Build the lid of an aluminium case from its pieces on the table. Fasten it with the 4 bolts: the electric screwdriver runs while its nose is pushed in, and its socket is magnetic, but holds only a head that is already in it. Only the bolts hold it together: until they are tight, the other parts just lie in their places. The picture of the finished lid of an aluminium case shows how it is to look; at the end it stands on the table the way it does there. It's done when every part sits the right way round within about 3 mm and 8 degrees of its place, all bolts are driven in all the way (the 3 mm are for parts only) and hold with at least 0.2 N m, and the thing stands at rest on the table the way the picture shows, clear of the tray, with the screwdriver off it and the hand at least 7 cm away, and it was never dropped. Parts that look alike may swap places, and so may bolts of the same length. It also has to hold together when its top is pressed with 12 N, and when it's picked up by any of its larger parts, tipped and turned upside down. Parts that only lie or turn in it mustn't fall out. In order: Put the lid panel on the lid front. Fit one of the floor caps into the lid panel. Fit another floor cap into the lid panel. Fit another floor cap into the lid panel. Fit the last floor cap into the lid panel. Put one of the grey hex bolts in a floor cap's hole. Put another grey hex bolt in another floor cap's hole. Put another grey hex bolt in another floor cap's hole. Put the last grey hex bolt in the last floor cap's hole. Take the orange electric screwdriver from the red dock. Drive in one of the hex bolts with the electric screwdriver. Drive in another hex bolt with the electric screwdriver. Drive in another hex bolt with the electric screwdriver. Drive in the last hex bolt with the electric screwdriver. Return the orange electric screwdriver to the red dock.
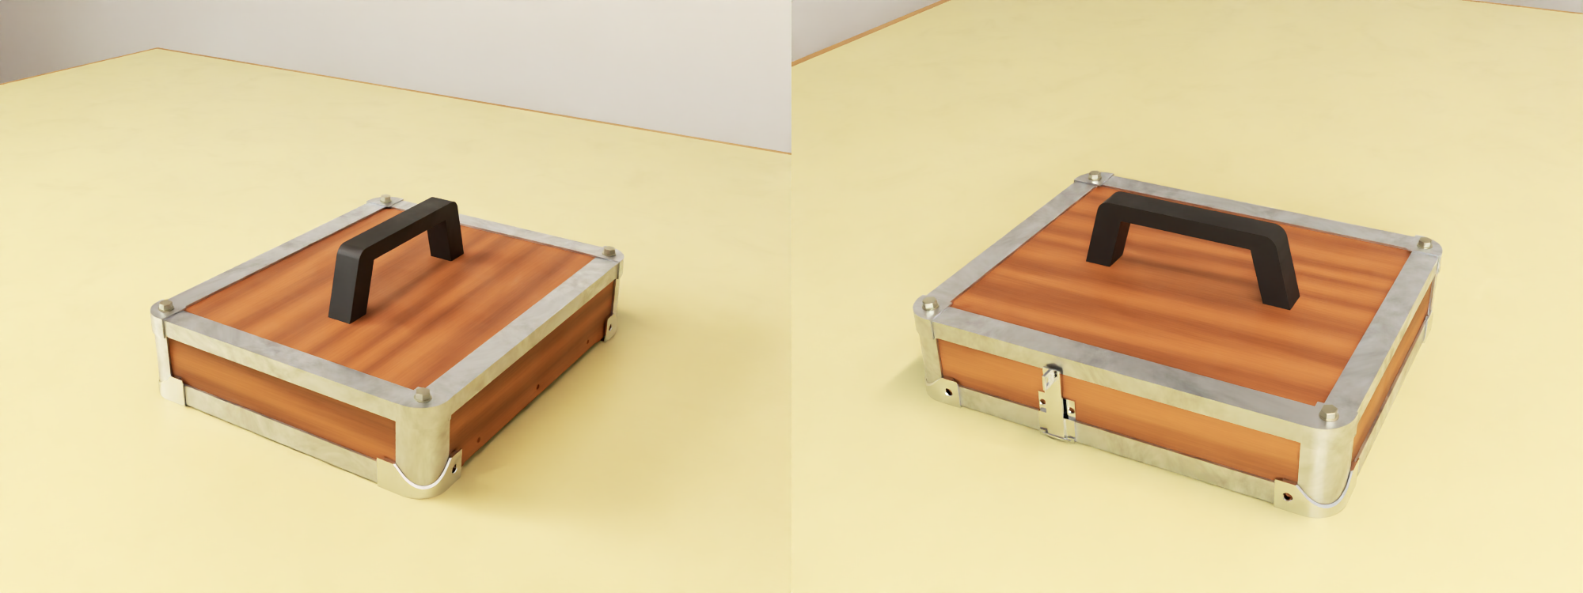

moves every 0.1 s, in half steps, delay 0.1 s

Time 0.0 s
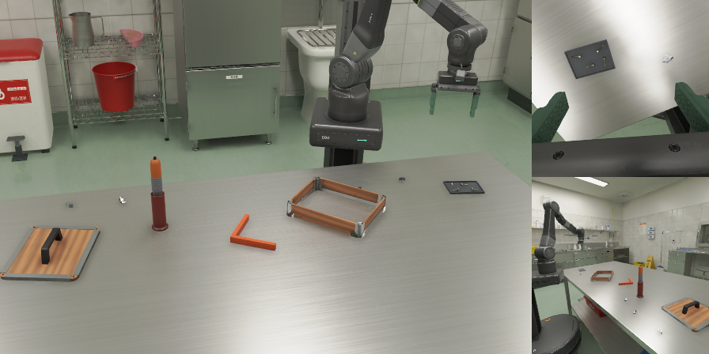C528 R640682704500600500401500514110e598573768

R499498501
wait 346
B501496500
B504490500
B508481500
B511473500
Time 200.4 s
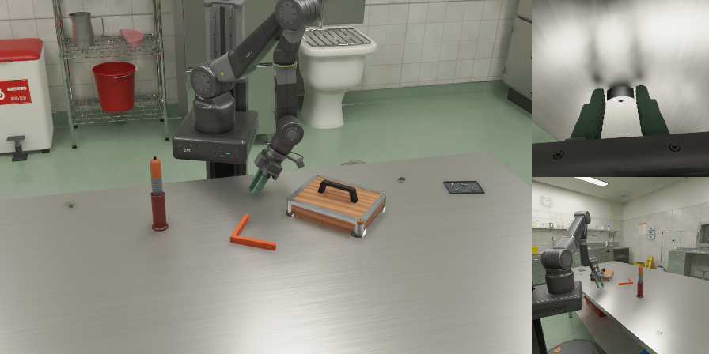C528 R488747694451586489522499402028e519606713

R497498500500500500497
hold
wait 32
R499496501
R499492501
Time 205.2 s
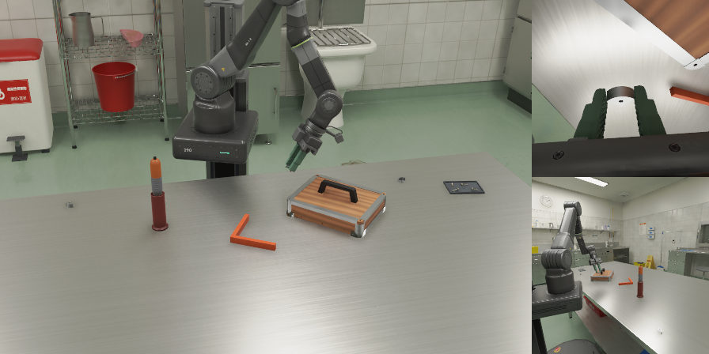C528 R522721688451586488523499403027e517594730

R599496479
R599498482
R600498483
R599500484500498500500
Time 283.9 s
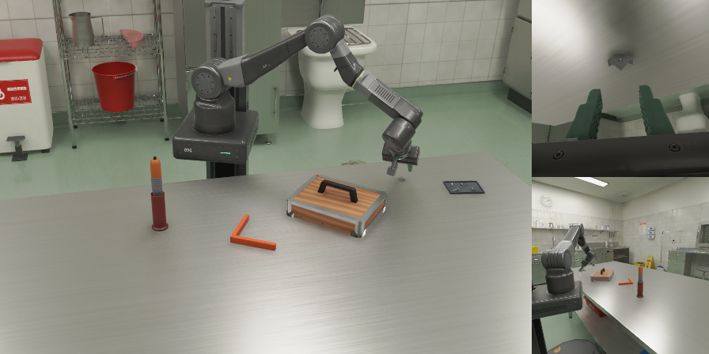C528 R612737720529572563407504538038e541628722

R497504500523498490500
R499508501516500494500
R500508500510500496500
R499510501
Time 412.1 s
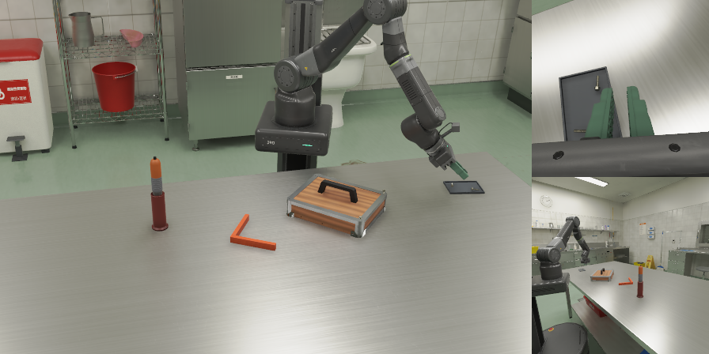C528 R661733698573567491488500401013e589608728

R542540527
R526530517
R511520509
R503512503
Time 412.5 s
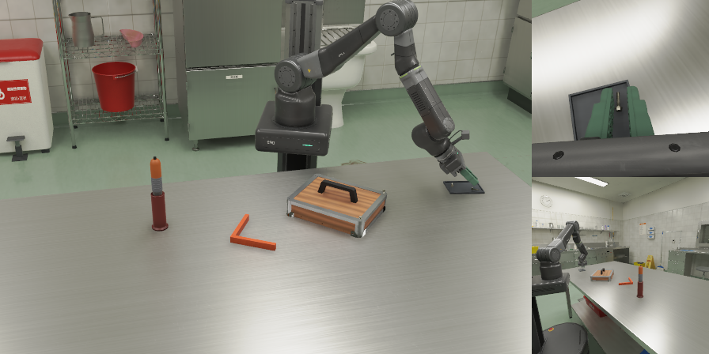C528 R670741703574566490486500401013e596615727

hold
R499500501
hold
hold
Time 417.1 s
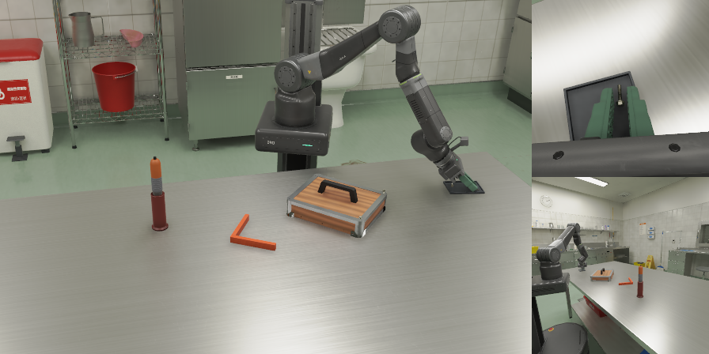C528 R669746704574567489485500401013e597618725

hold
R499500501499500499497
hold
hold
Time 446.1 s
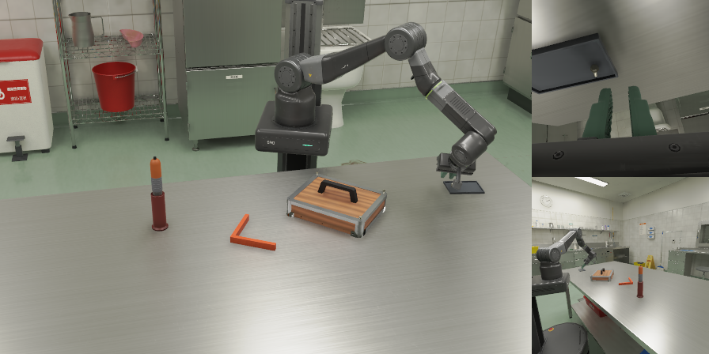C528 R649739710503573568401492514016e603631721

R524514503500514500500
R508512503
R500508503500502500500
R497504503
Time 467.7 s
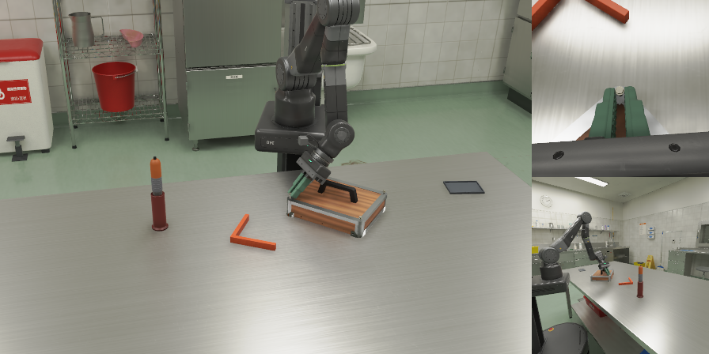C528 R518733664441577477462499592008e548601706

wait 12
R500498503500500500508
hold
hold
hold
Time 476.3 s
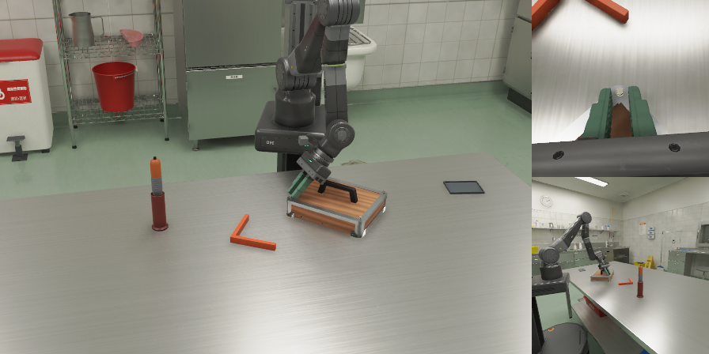C528 R518733664441577477462499592016e548601706

R496482501
R491474502500502500500
R480468499499504496504
R466464492500508492500
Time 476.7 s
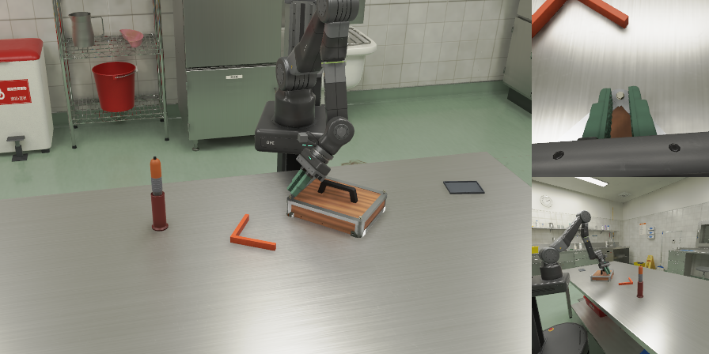C528 R516729664441577477463499593016e546598709

R447464491501512489509
R430464487501514486500
R417464483500516482515
R413464481500518482500
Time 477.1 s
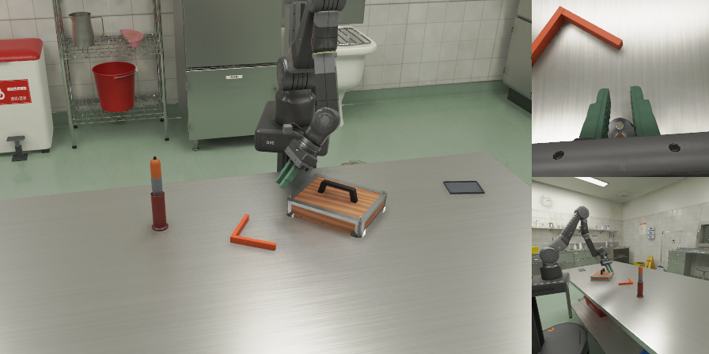C528 R504721661447583483471502596031e534591713

R415462482501518483505
R416460484501518483500
R416460484500518482506
R412462482500516482500
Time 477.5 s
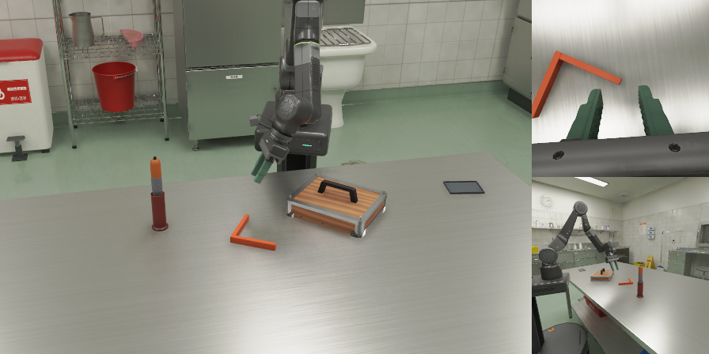C528 R488714657456589489483504598036e525588716

R412464482501516483506
R413464484501518483500
R416466484501518483503
R413466484501518483500
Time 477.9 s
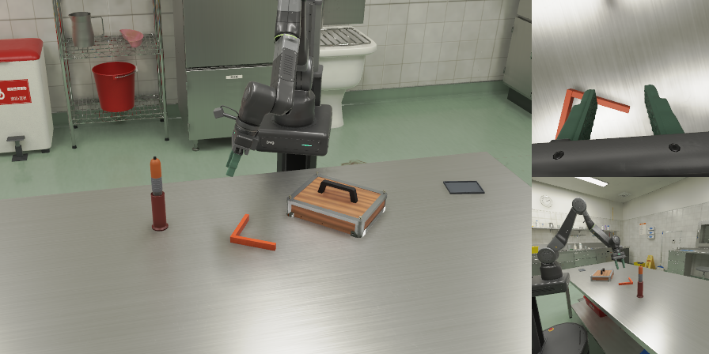C528 R469707654468594493496506600048e513588718

R412466482501518483500
R413462478501518483500
R413462478501516483500
R413464481501516483500
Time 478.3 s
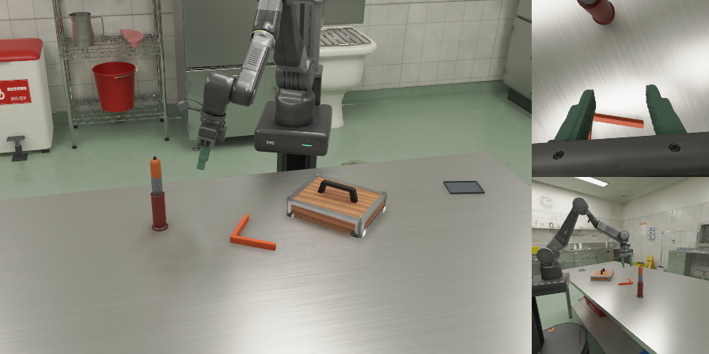C528 R451700649480598497510505599051e502591717

R414466485500518482500
R416468487500518482500
R423476488499516484500
R438490488501512489500
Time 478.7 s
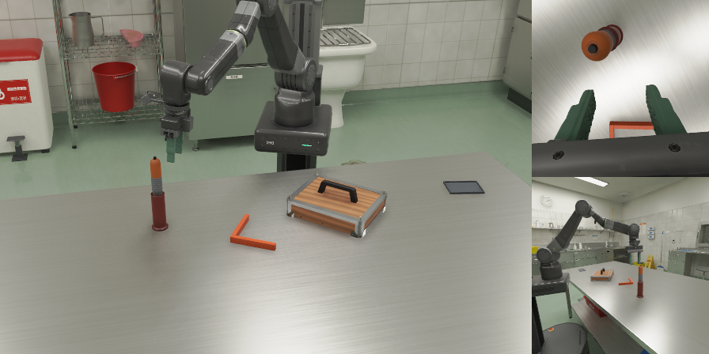C528 R430692645495600499525502597051e486601712

R459504491500508492500
R478518493
R490524498499502499500
R499520501500502500500
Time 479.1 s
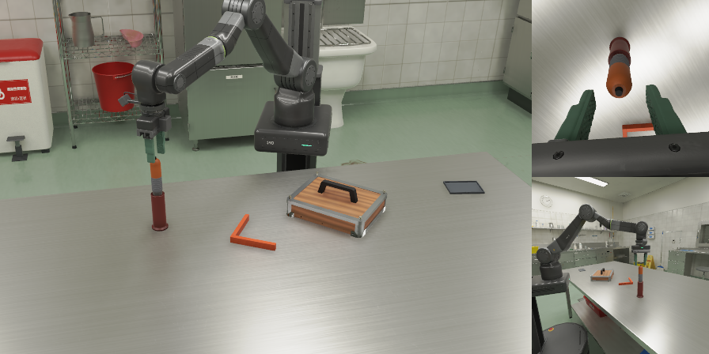C528 R422694643501600500529500596051e480607709

R501510501
R503504500
hold
hold
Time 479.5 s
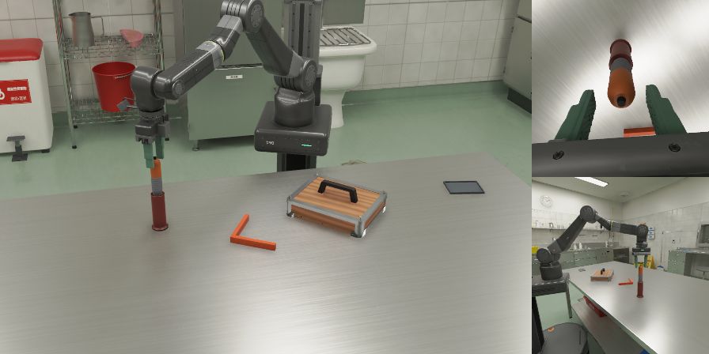C528 R421696643501600500530500595051e480608709

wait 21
R501502501
R500510503
R500522503
R503530503
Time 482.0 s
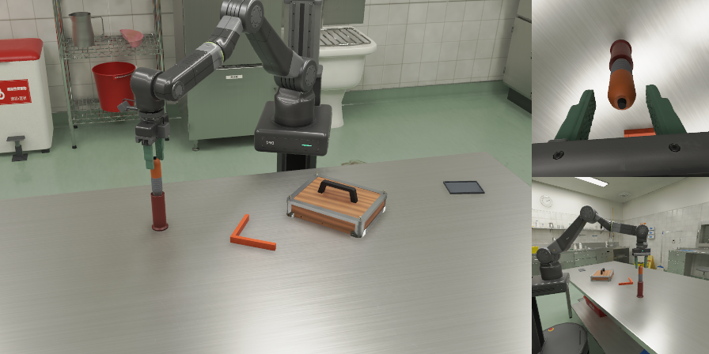C528 R421698643501600500530500595051e479609708

R503540503
R504542504
R503536503
R503526503
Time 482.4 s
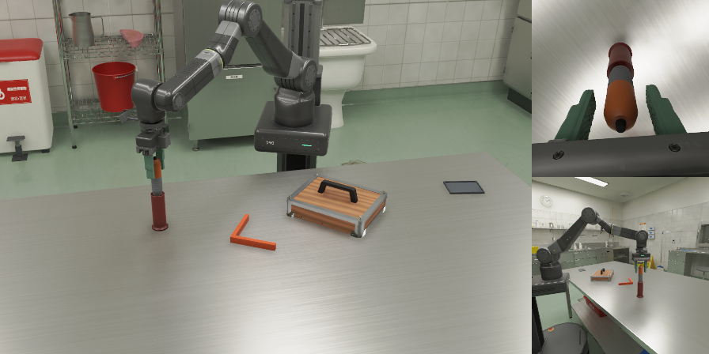C528 R421707643501600500530500595051e478611706

R501516501
R501506501
R501500501499500501500
R503498503499500501460
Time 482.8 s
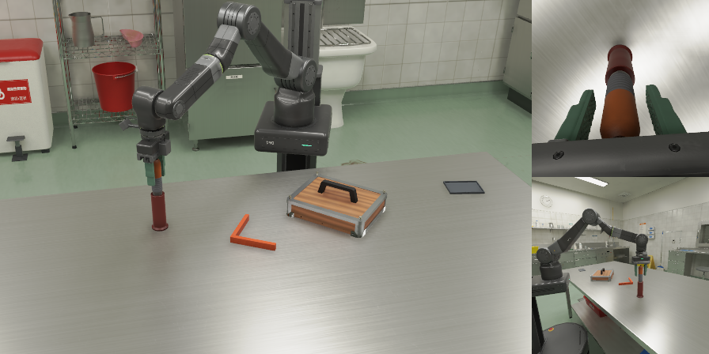C528 R421710643501600500530500595051e478612706

R503498503500500500460
R503498500500500500460
hold
hold
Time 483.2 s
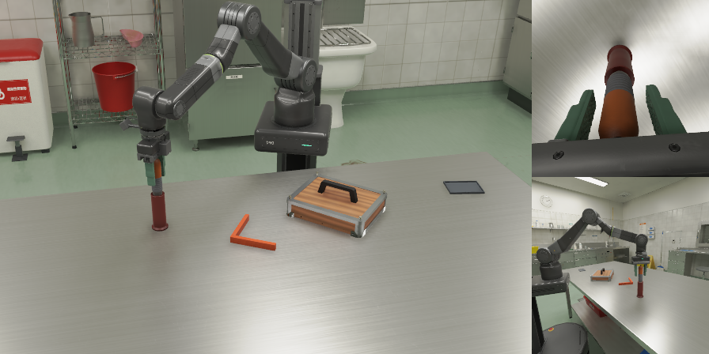C528 R421710643500600500530500595051e478612706

hold
hold
hold
hold
R503498503500500500468
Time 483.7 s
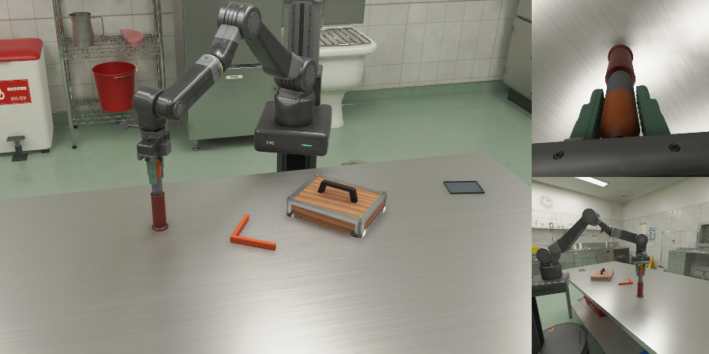C528 R421710643500600499530500595030e478612706

hold
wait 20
R501496501
R501490501
R500478503
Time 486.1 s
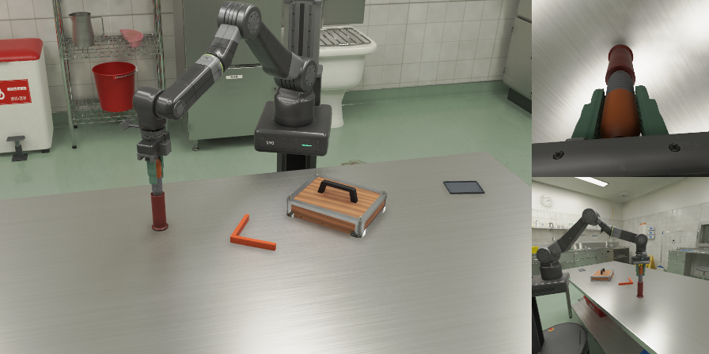C528 R421710643501600499530500595030e478612706

R503458503
R504440502
R506428500
R504424502
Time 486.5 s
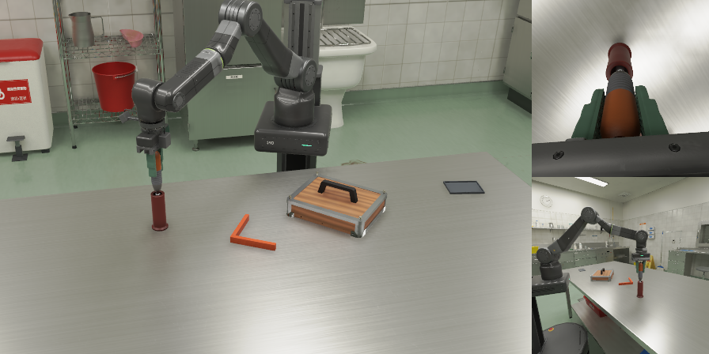C528 R421701644501600500530500595030e480608709

R504422502
R503420503
R507424502
R517432501
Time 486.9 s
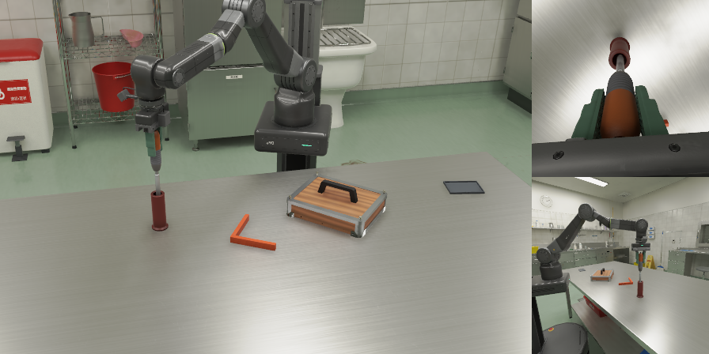C528 R422685644501600500530500595030e482603712

R537448499
R558468499
R580486496
R595498496
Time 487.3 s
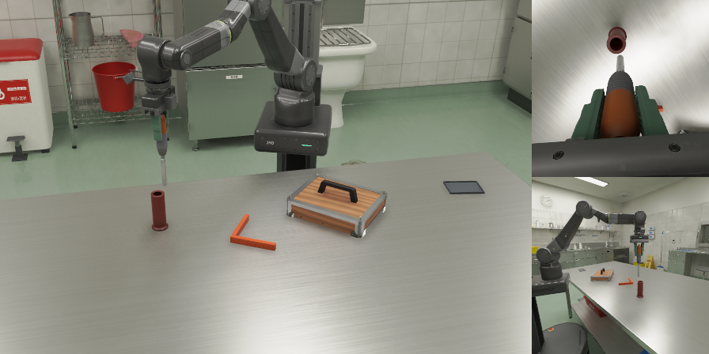C528 R431676643500600499530500595030e489597715

R605506495
R606506496
R605506498
R602506497
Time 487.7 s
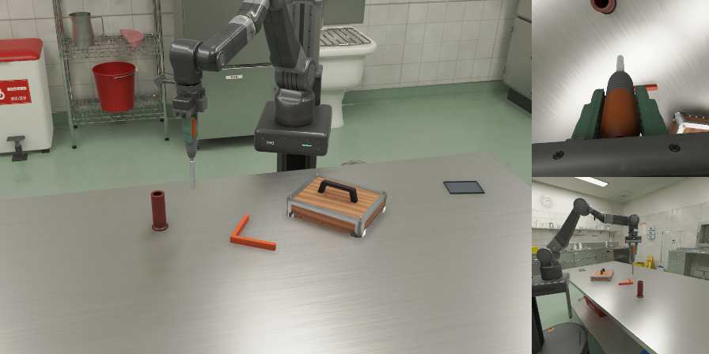C528 R452678641500600500530500595030e500591718

R605504498
R606500499
R603502499
R599506500
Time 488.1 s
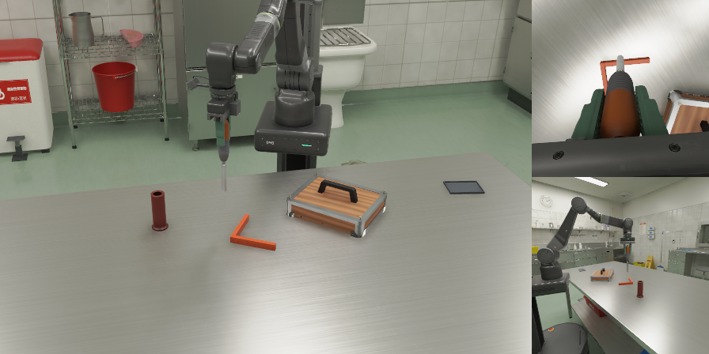C528 R475679640500600500530500595030e511587720

R601510499
R604510496
R602510492
R600512492
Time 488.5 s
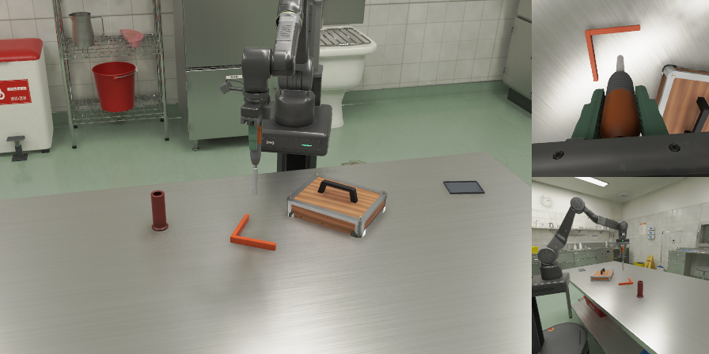C528 R493681639500600500530500595030e518585721

R601512493
R604512493
R604508496
R600504502
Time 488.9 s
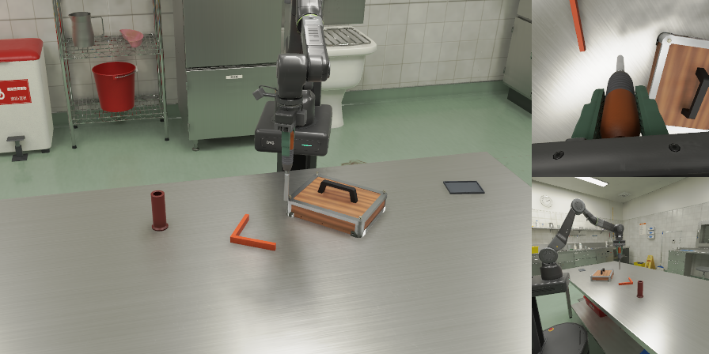C528 R518685637500600500530500595030e530586720

R600504502
R605506498
R605506495
R604506496
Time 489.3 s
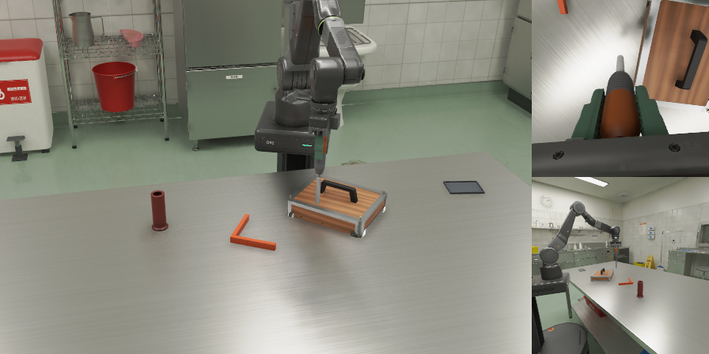C528 R537686636500600500530500595030e537587720

R595506496
R588508497
R571512498
R551516500
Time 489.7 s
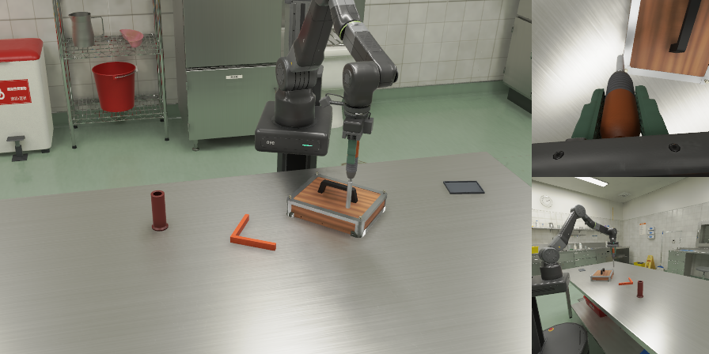C528 R558688635500600500530500595030e546590718

R527514500
R510510502
R501502501
hold
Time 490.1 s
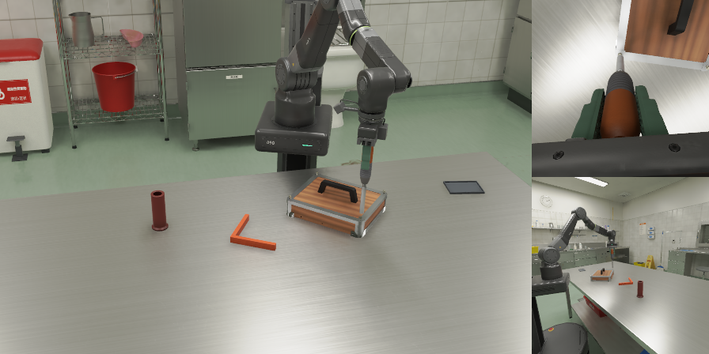C528 R566692634500600500530500595030e550593716

R497498503
hold
hold
hold
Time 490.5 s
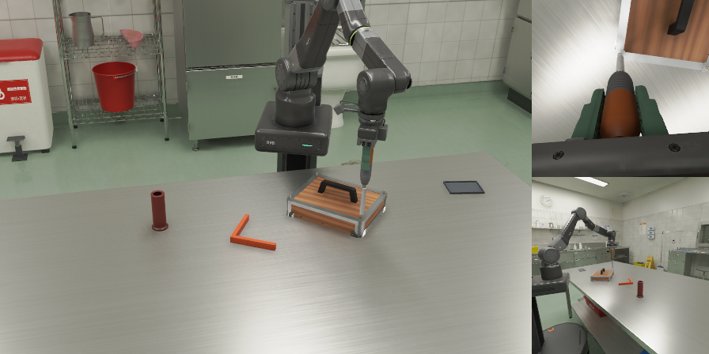C528 R566692634500600500530500595030e550593716

R500496503
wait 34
R496500501
R493504501
R494504502
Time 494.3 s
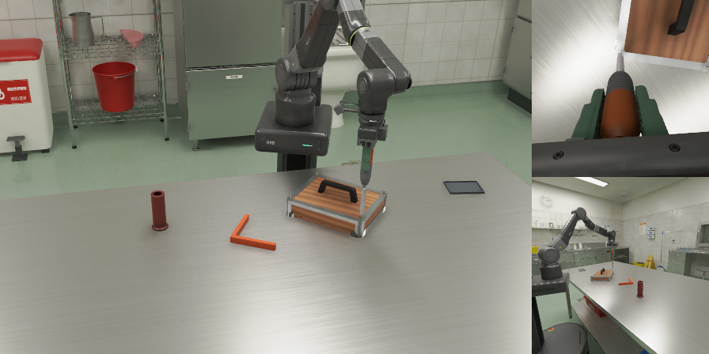C528 R566693634500600500530500595030e550593716

R497502503
R500502503
R499502501
R499502501
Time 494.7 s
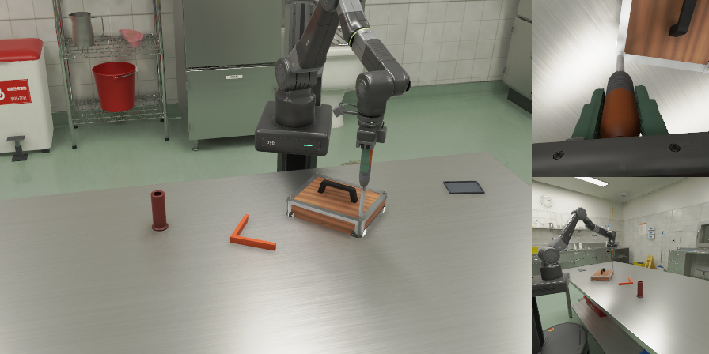C528 R566694634500600500530500595030e550593715

R499502501
R498502504
R498502504
R499502501
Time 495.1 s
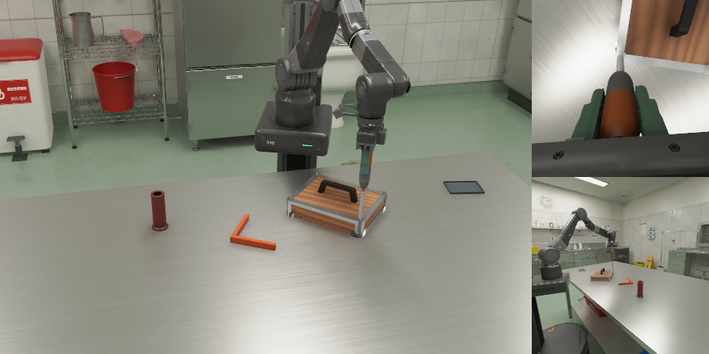C528 R565695634500600500530500595030e550594715

R499504501
R499502501
R499504501
hold
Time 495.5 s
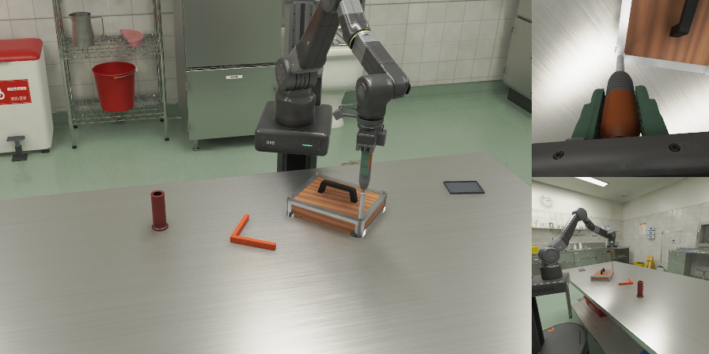C528 R566696634500600500530500595030e551594715

R499506501
R499506501497500500500
hold
hold
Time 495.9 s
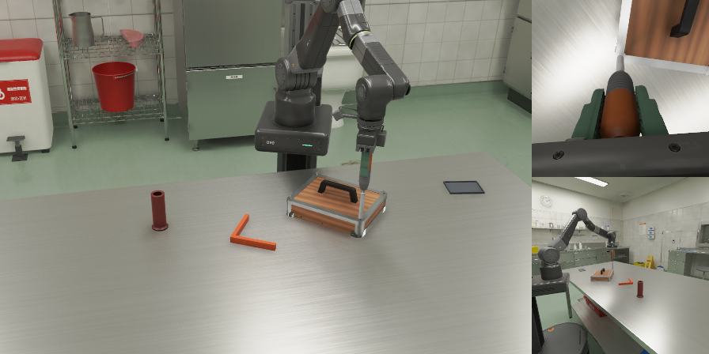C528 R566697634500600500530500595030e551594714

R499504501
R499506501
hold
hold
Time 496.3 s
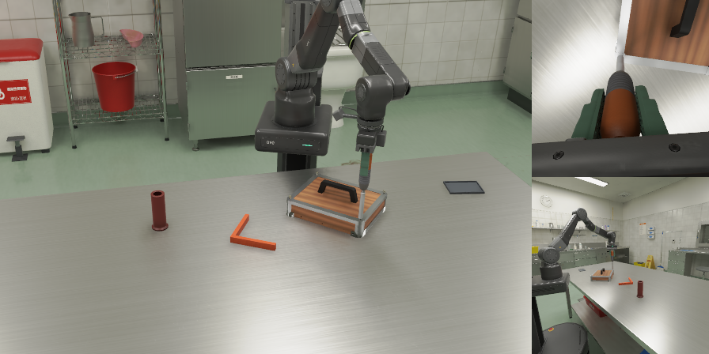C528 R566697634500600500530500595030e551594714

hold
hold
hold
hold
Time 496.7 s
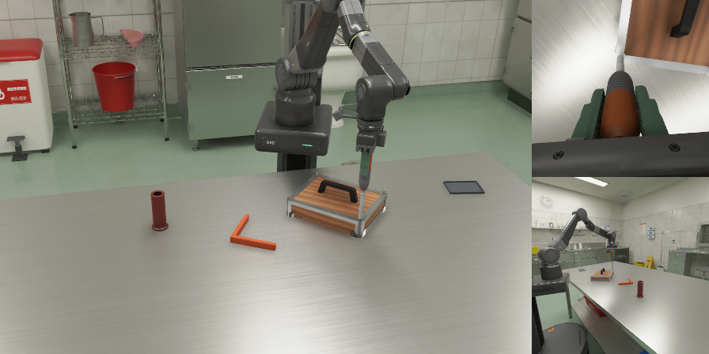C528 R566697634500600500530500595030e551594714

hold
R499506501
hold
hold
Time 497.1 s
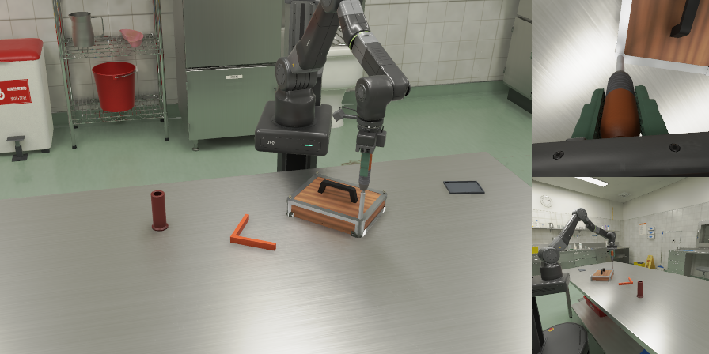C528 R566697634500600500530500595030e551594714

hold
hold
hold
hold
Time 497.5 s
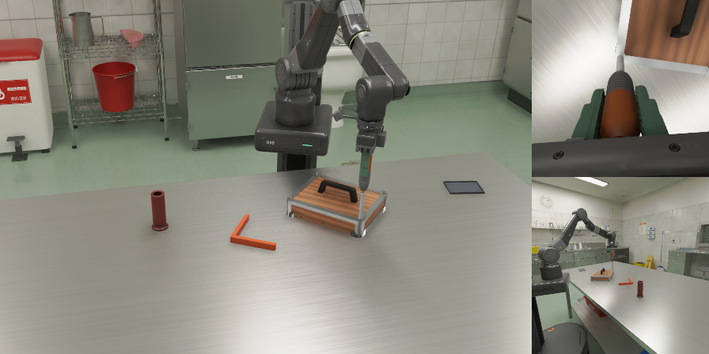C528 R566697634500600500530500595030e551594714

hold
R499506501
hold
hold
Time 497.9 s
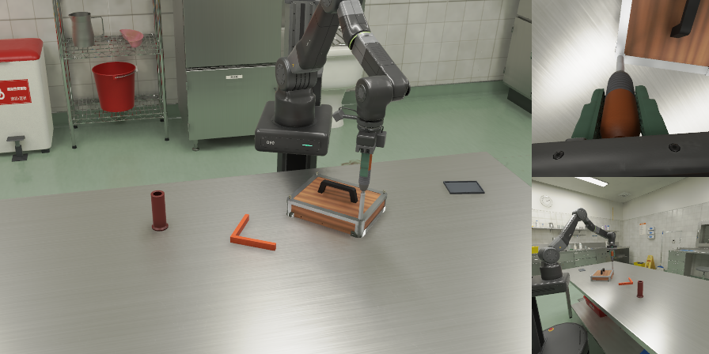C528 R566697634500600500530500595030e551594714

hold
hold
hold
R499506501
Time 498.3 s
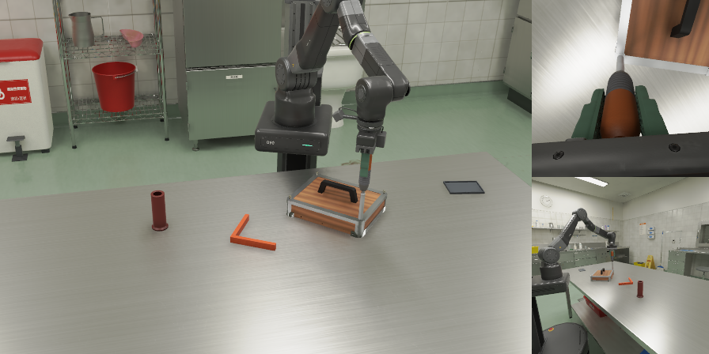C528 R566698634500600500530500595030e551594714

hold
hold
hold
hold
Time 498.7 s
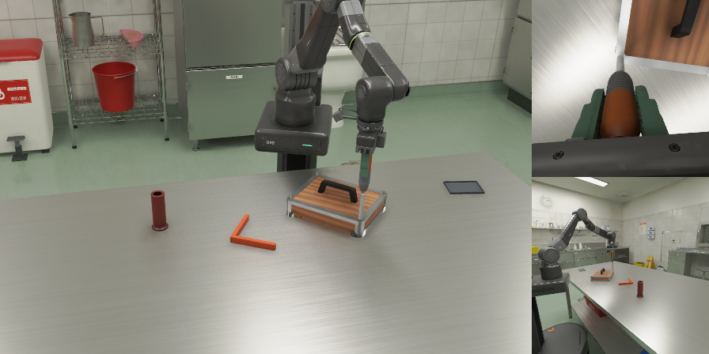C528 R566698634500600500530500595030e551595714

R499506501
hold
hold
hold
